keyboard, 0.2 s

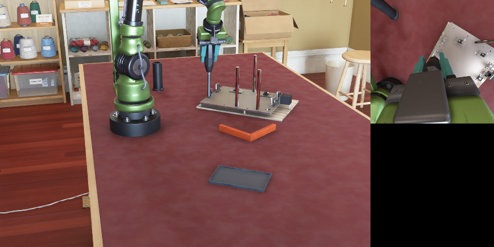R 80 440 1759, -8 92 38, 98 0 21, 37. Camera 617, 0 37 93, 100 1 0

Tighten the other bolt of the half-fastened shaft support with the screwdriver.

> r4 s1 x16
